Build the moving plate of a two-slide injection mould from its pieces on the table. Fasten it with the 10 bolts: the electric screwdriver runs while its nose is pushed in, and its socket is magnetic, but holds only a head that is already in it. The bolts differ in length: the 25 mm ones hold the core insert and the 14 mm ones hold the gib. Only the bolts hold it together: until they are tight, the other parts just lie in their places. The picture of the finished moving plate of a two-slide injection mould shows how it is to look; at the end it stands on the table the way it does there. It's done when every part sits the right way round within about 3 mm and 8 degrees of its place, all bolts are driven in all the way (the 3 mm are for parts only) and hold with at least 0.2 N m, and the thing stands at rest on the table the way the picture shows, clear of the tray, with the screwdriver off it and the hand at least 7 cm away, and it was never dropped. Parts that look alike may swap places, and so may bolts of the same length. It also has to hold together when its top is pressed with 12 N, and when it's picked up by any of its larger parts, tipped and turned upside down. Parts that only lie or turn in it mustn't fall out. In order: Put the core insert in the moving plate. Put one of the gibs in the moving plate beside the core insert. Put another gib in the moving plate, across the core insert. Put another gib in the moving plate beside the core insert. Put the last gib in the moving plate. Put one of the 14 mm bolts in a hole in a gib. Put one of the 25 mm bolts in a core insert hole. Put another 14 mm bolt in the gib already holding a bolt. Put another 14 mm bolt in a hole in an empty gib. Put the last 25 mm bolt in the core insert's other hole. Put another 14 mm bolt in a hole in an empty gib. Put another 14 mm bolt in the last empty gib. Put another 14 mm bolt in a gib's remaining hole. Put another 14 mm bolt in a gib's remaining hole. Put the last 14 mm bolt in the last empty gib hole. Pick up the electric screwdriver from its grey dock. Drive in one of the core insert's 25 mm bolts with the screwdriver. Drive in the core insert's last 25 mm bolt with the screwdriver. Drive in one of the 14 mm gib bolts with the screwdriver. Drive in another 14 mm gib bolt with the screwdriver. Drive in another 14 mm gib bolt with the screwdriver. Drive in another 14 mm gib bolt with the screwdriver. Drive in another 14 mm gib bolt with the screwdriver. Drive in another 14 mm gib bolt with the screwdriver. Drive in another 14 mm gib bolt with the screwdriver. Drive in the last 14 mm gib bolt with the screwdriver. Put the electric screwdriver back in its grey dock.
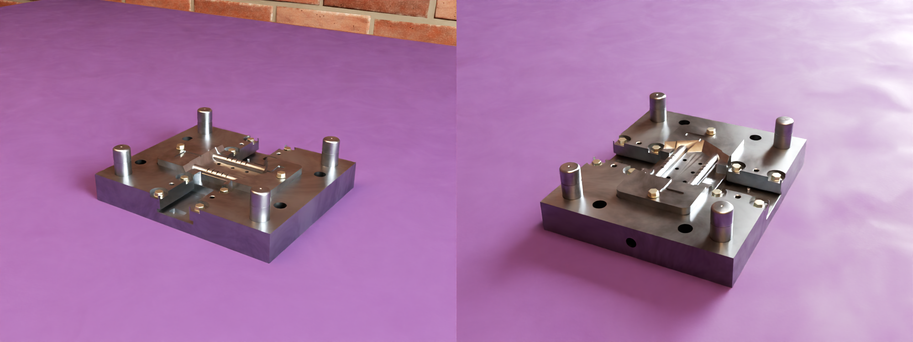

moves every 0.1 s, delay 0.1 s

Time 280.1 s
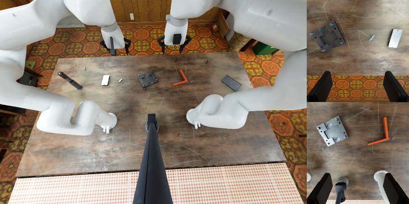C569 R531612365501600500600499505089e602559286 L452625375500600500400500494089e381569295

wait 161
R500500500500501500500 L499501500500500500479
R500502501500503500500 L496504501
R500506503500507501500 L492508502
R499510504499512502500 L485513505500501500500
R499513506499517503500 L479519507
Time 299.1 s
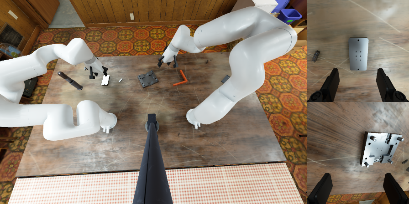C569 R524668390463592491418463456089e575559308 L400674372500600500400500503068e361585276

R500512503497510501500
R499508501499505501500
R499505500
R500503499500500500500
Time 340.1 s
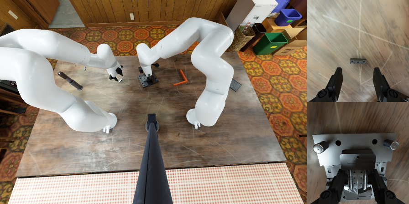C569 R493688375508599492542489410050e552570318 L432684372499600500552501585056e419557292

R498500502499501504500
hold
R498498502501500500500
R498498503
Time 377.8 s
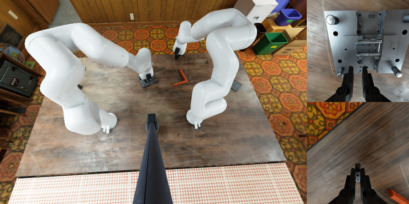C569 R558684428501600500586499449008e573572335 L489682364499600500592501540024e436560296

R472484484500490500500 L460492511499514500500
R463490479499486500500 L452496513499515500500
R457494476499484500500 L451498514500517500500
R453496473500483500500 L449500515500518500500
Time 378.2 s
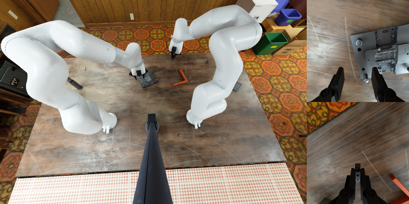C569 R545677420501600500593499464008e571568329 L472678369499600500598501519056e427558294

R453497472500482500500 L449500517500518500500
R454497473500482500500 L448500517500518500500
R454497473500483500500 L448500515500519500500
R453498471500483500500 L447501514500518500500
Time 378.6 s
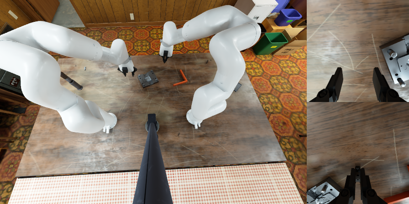C569 R525676408501600500600499490008e568567325 L449678376500600500600500492056e423557294

R454498471500482500500 L447500516500518500500
R454498471500482500500 L448500516500518500500
R454497472500483500500e487501494 L449500515501518500500
R456499473500483500500 L448501515501518501500
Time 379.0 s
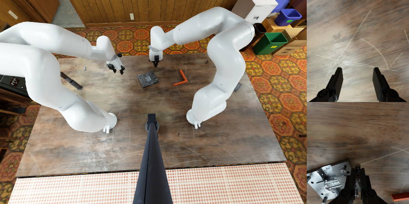C569 R505675396501600501599499516008e564567322 L427678382500600500594500465056e422558297

R458501475500484500500 L446501515500518501500
R466505480500487500500 L448500515500519500500
R471507482500489500500 L447499515500519500500e508507521
R482509489500493500500 L450500515500518500500
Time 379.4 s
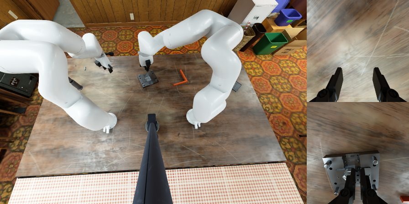C569 R488676386501600501593499538008e559569323 L404679389500600500581500441056e424560305

R489511493500496501500 L448500516501518500500
R495509498 L449500515501518500500
R499508499500499500500 L450500514500519501500
R500505501 L449500514500518501500
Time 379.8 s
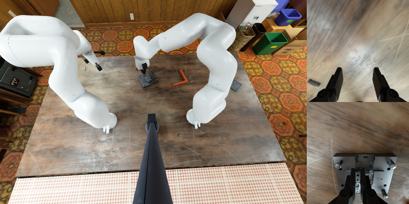C569 R484680383500600501591500542008e557570324 L382679395500600500562500421056e424565316

R500503501 L448500515500518500500
R500501500 L450500513500518500500
R500501500 L451501511501517500500e483516523
L457503508501514500500
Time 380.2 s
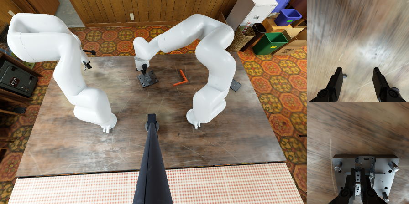C569 R484681383500600501590499543008e556571324 L360679401500600500538500408056e417572327

R500500500 L467505507500512500500
L476507505500509500500
L486509501501505500500
L494509500
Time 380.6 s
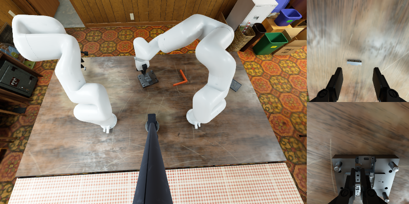C569 R484682383500600501590499543008e556571324 L347681403500600500523500403056e411576332

L499508500
L500505500
L500503499500500500500
L500501500
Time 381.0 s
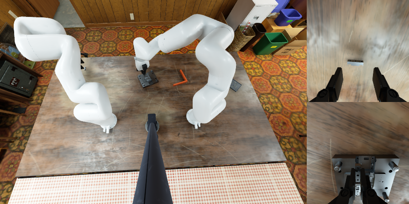C569 R484682383500600501590499543008e556571324 L346684403500600500522500403056e411577333

hold
L500500501
hold
hold
hold
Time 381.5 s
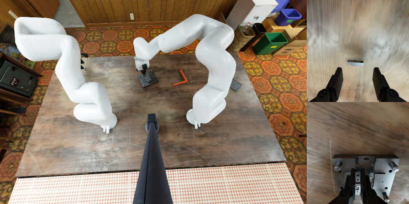C569 R484682383500600501590499543008e556571324 L346684403500600500522500403056e411577333

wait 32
R500501500
R500504500
R501507501
R501510501
R501510502501500501500
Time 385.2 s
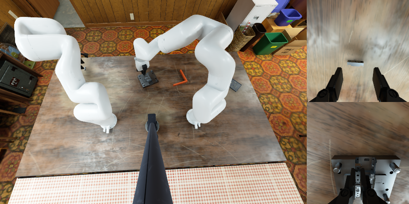C569 R484684383501600501590499543008e556572325 L346684403500600500522500403056e411577333

R501510501
R501508500
R500506498
R499503497
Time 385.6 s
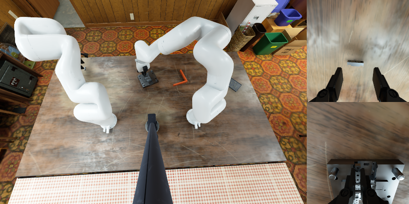C569 R485688384500600501590500543008e555573326 L346684403500600500522500403056e411577333

R498501497
R499500497
R499500497
R499501497
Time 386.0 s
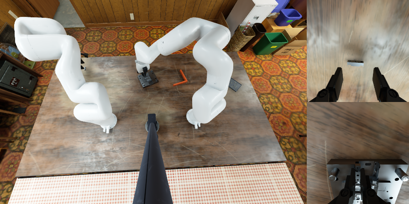C569 R484688383500600502590500543008e555572326 L346684403500600500522500403056e411577333

hold
R499502498
hold
R499501499
R498502500
hold
R498500500
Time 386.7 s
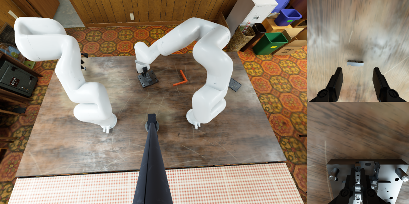C569 R484689383500600501590499543008e555573327 L346684403500600500522500403056e411577333

hold
R499499499
R499499498
R500500497
hold
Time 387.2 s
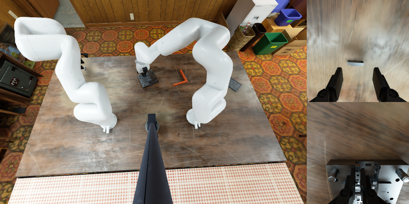C569 R484689383500600502590500543008e555573326 L346684403500600500522500403056e411577333

R501500497
hold
R501500498
R500501499
hold
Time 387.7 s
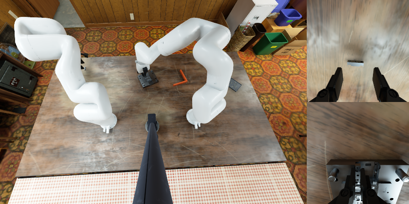C569 R484689383499600502590500543008e555573326 L346684403500600500522500403056e411577333

R500501500
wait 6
R500500500500500500515
R500500500500500500507
hold
hold
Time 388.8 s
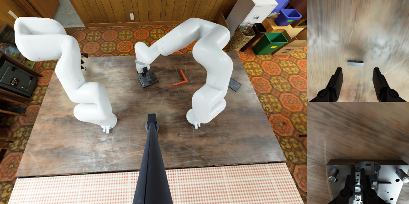C569 R484689383500600501590500543010e555573327 L346684403500600500522500403056e411577333

hold
hold
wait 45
L500500500500500500496
L500502500500501500500
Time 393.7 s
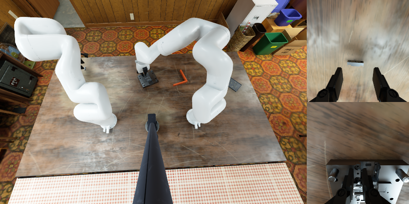C569 R484689383500600501590500543015e555573327 L346684403500600500522500403056e411577333

L501506501500502500500
L502511502500503500500
L503513503500504500500
L501513503500504500500
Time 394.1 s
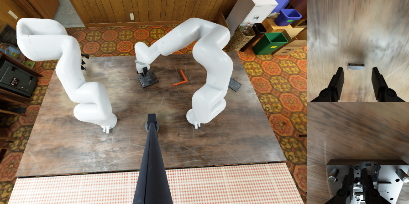C569 R484689383500600501590500543015e555573327 L347688404501600500518500402052e410579334

L500514503500503500500
L501513501
L502509502
L500505500
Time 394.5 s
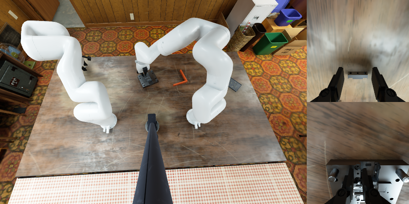C569 R484689383500600501590500543015e555573327 L347693405501600500515500401052e409581336

L500504500
hold
hold
hold
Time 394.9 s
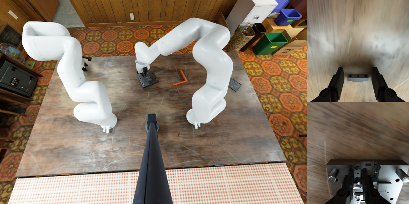C569 R484689383500600501590500543015e555573327 L347694405501600500515500401052e409582337

L500500500
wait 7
L500500500500501500460
L500500500500501500460
L500500500500500500460
L500500500500500500460
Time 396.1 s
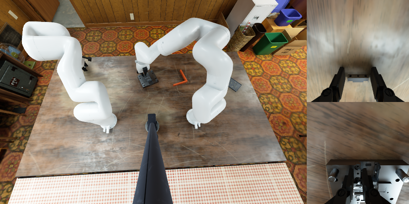C569 R484689383500600501590500543015e555573327 L347694405501600500515500401039e409582337

L500500500500500500462
hold
hold
hold
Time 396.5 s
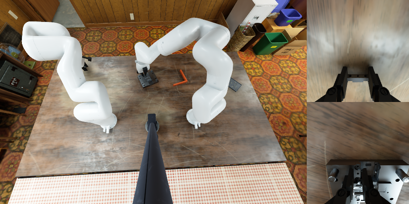C569 R484689383500600501590500543015e555573327 L347694405501600500515500401037e409582337

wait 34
R500498500 L500497499
R500494500 L500493499
R501487500500501500500 L500486500
R502481499500502501508 L502482500500499500500e506493495
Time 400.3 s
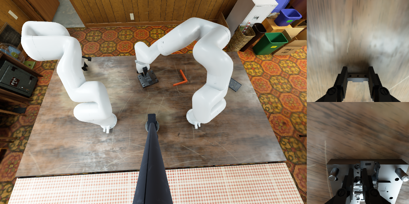C569 R484687383500600501590500543015e556572326 L347692405501600500515500401037e409580335

R505473497501504503500 L508478499499495499500
R509466494501507505500 L515476497498491497500
R513461492501511508500 L524476494498487495500
R516461489501514510500 L532480492497483493500
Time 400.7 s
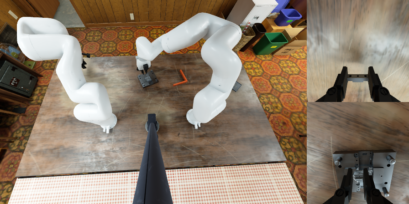C569 R487674381494600503593504535023e564564317 L351683404503600500524499403037e413575331

R519458488501517512500 L542484491495478492500
R520458487500518513500 L546487490493474491500
R522458485499519514500 L549488490492473491500
R522457485498519515500 L550488491492473491500
